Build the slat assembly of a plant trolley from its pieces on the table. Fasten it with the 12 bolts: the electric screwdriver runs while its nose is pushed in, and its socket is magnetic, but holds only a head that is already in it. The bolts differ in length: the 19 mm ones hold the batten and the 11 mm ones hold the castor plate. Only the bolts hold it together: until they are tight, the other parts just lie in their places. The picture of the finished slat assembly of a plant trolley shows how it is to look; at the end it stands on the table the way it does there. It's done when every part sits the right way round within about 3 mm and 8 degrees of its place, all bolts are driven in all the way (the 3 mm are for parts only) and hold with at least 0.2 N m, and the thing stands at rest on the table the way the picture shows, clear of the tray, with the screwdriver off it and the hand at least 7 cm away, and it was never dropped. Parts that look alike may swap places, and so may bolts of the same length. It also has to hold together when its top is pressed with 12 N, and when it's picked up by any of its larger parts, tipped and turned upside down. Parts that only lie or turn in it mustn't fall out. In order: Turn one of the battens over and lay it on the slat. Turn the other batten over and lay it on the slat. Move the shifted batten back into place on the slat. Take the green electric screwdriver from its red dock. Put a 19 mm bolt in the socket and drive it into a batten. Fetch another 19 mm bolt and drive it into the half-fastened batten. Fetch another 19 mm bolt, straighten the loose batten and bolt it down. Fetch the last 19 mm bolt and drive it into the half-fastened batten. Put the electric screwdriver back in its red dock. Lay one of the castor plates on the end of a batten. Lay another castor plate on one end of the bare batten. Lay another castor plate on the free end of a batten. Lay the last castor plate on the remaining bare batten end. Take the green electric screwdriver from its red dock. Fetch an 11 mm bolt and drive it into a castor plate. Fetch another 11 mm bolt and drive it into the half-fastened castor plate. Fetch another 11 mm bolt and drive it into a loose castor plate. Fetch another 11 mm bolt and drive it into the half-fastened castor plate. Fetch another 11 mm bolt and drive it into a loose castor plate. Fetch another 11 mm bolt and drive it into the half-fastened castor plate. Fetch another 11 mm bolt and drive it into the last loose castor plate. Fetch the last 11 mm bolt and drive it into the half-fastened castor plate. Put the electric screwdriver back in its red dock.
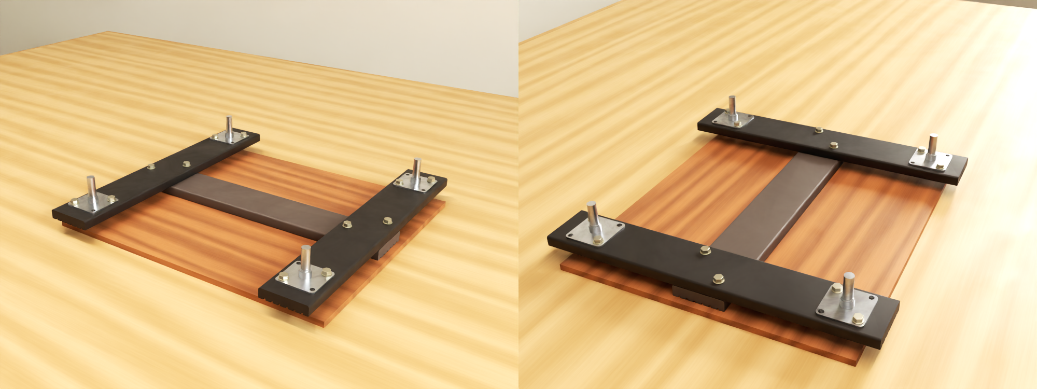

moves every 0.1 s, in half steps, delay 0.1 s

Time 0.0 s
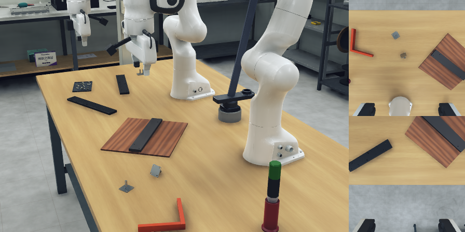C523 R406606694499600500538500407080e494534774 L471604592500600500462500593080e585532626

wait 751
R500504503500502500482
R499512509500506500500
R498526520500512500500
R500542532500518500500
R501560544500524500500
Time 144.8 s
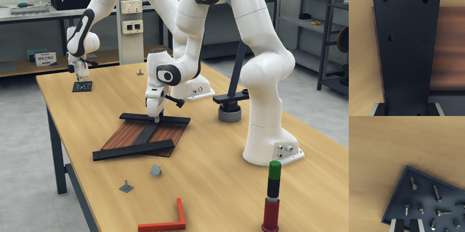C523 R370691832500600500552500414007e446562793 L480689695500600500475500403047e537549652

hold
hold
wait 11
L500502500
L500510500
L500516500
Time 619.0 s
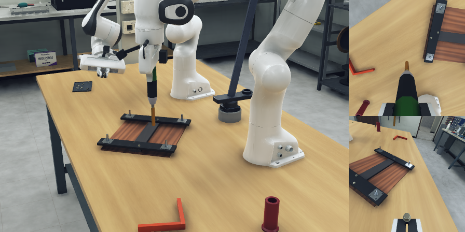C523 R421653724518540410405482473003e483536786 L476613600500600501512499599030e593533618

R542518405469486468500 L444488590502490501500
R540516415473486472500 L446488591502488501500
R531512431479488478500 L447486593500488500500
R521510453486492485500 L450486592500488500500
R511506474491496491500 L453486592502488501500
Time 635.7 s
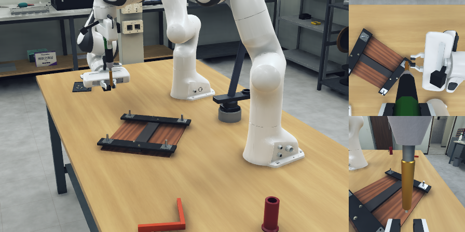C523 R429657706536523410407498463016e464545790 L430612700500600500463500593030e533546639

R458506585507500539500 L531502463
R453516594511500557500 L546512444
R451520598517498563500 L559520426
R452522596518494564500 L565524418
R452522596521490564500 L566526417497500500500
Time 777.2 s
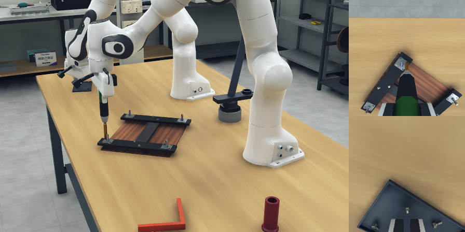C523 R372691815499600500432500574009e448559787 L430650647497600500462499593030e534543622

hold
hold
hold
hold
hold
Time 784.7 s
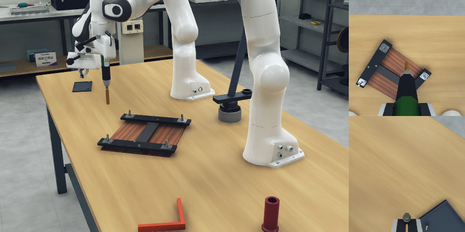C523 R385673788493594467414511550003e468543786 L431620673497600500462499592030e540540629

R549484405465476512500 L503442583
R548484404465476512500 L503446580500500500500
R548484404466476510500 L500452576
R549484405465476508500 L500480559
R549482405464476506500 L499508536
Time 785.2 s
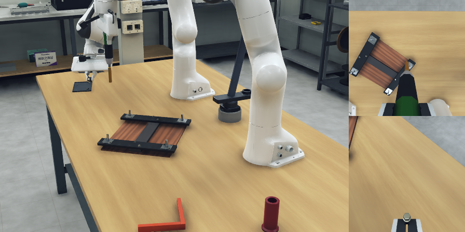C523 R398669763493579439404511525003e475539785 L431605695498600499462500593030e536544634

R549482405464476506500 L499524516
R549482405463476504500 L499522504500500500500
R549484405462474502500 L500512500
R549484405463474501500
R549482405461474500500
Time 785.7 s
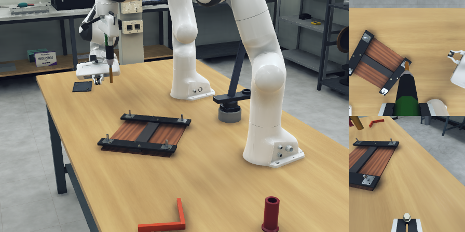C523 R412664737506555417400510499003e476539783 L431610700498600499462500593030e533545636

R551482406462474498500
R551482409461476497500
R549482410460476499500
R545484419464480499500
R539486430470482498500
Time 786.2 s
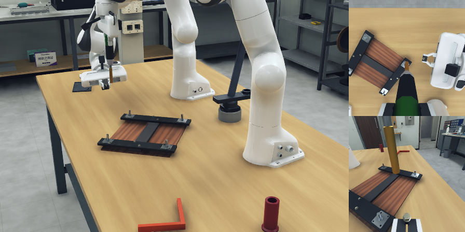C523 R425660712528524407404505473003e467543779 L431609700498600499462500593030e533545636

R528490449477488498500
R517496468484494499500
R508498486
hold
hold
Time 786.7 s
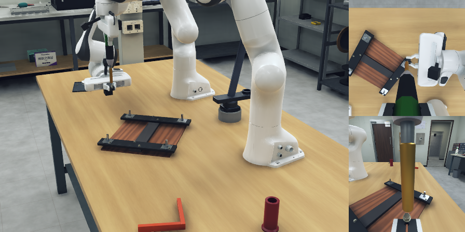C523 R432657700537506407407499463003e461548776 L431609700498600499462500593030e533545636

R499500502500498500500
hold
R500500500500500500500
hold
hold
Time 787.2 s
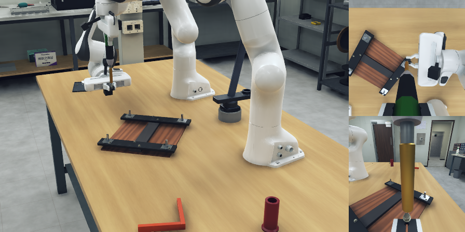C523 R432657700537506408407500462003e461548776 L431609700498600499462500593030e533545636

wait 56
L501504498
L504512498
L502512497
L501508498
L500506500
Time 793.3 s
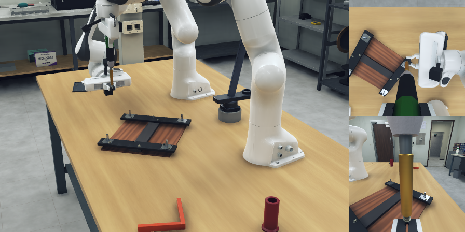C523 R432657700537506407407500463003e461548776 L432612700498600499462500593030e534545636

hold
L500504503
L499504504
L499504504
L498502503
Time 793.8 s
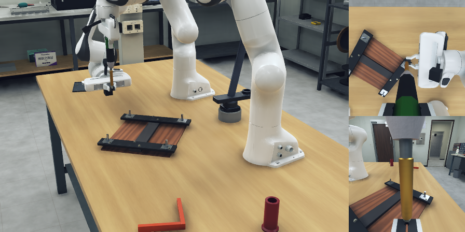C523 R432657700537506407407500463003e461548776 L432612700497600499462500593030e533545636

hold
hold
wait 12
R500498500502500501500
R500498500506500502500 L500504500
R499498502511500505500
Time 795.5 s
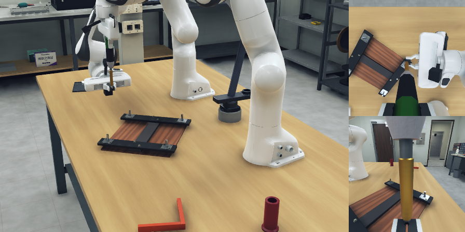C523 R432657700537507407407499463003e461548776 L431612701498600499462500593030e533546636

R499498502513500506500 L501506498
R499498502514500505500 L501508498
R500498500512500504500 L500510500
R497496500509500504500 L500510500
L502510501
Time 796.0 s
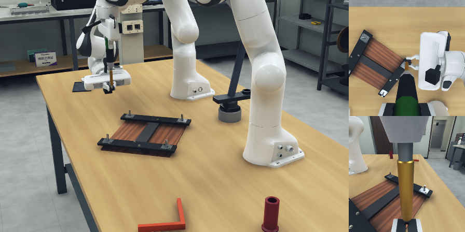C523 R431658700537518409407500463003e466545775 L431613701497600499462500593030e533546636

L502512501
L500510500
L500510500
hold
L502504501
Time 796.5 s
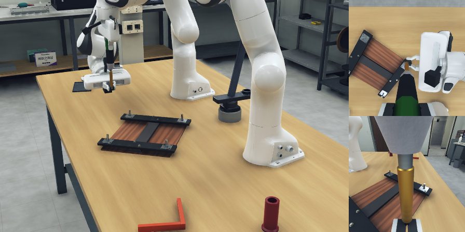C523 R431658700536521409407500463003e467544775 L431614701497600499462500593030e533546636

L502498501
L500498503
hold
hold
hold
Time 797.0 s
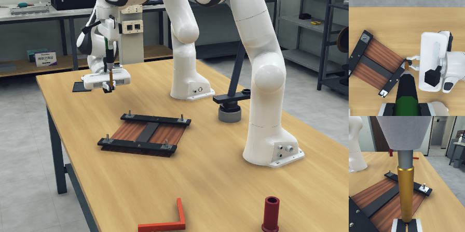C523 R431657701536521409407500463003e468544775 L431613701497600498462501593030e533546636

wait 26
R501498498500500500514
R501498498500500500513
hold
hold
hold
R499502502 L500496500
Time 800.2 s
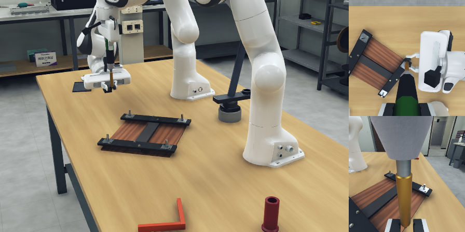C523 R431657700536521409407499463016e468544775 L431614701498600499462500593030e533546636

R498500506 L500492500
R494498515 L500488500
R487494532 L501484498
R479494551500500503500 L506484499
R469498569506504509500 L519490497
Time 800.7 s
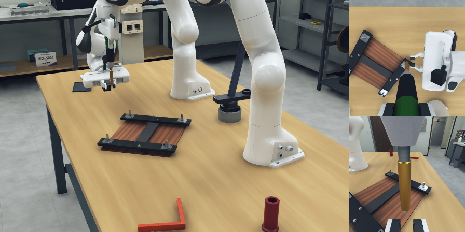C523 R429656705536521409407499463016e468543777 L432612701498600499462500593030e533546636

R460506582512508518500 L542504493
R452514589519510525500 L562516488
R450518592525510530500 L582524484
R450518592526510533500 L593526482
R450520592528508534500 L597528483
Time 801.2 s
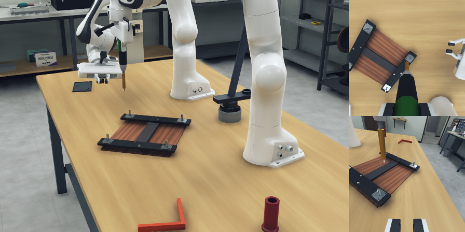C523 R418659728523541412406484469016e473540782 L447616698497600500462499593030e545539634

R450522592529508532500 L599530481
R449520591530506531500 L597530480
R450522592532504527493 L596528482
R449520591532502525500 L599528481
R447518593533502523500 L599528481
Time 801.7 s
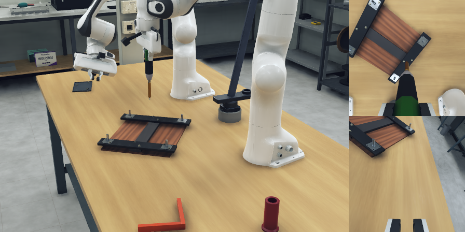C523 R404664754504566425412467467012e477538786 L474624693497600500462499593030e567533631

R448520595532500520500 L597530480
R448520595532496517500 L597528480
R451520595533494516500 L597528480
R449518594534492514500 L583532483
R449518594535492510500 L558538490
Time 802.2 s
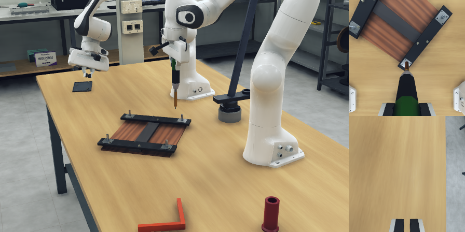C523 R391669779493584447419464453008e473540788 L500633687497600500462499593029e590533627

R449520594534490504500 L533538494
R450520592533488501500 L516530499
R452520593533488501500 L506518499
R451520595533488501500
R451520595533486499500
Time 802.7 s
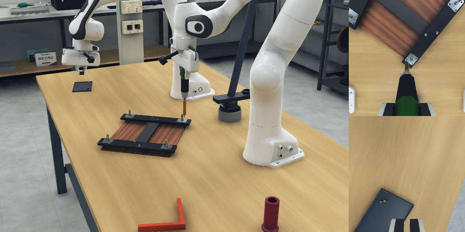C523 R377674805495596474426479436008e463546790 L507641686498600499462500593030e593533626

R451520595534486497500
R455524586529488496500
R465534568524490497500
R476546542516494499500
R487556515
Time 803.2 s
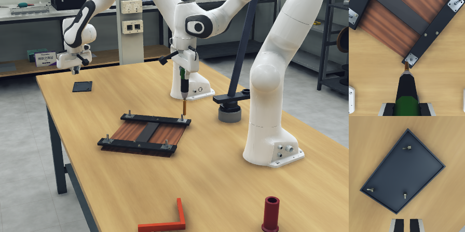C523 R366681827500600498434499425008e451556790 L507641686498600499462500593030e593533626

R496556502
R500542497
R500524497
hold
hold
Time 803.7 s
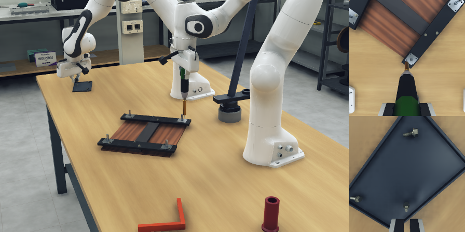C523 R365691828500600500434500425008e444563791 L507641686498600499462500593030e593533626

hold
hold
hold
hold
hold
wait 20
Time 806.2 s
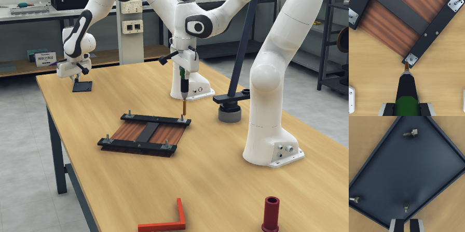C523 R365691828500600500434500425008e444563791 L507641686498600499462500593030e593533626

hold
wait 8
L500500500
L500508500
L502524501
L503526500499500502500
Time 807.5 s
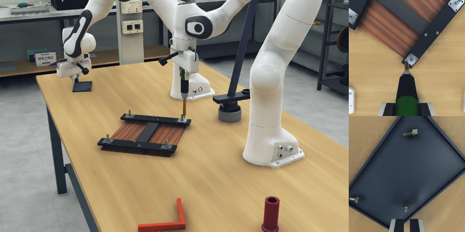C523 R365691828500600500434500425008e444563791 L507642686498600499462500593030e593533626

L503514500
hold
L500498500
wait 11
L500502500
L500506500
L500506500
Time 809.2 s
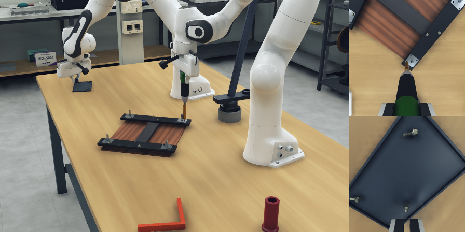C523 R365691828500600500434500425008e444563791 L507645686497600499462500593030e590533627

L500506500
L500510500
L500512500
L500510500
L501510498
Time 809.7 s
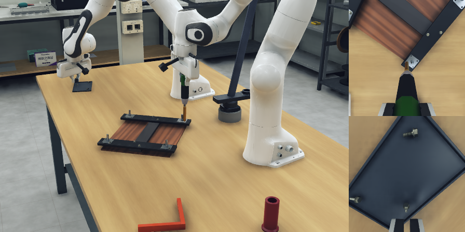C523 R365691828500600500434500425008e444563791 L507648686497600499462500593030e588533628

L501508498
hold
hold
L501508498
hold
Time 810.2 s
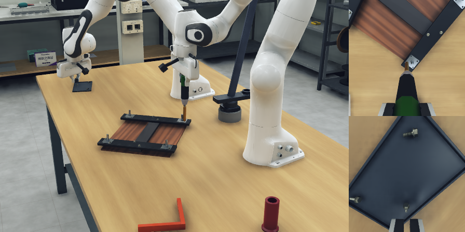C523 R365691828500600500434500425008e444563791 L507648686497600499462500593030e588533628

hold
hold
hold
L501510498
hold
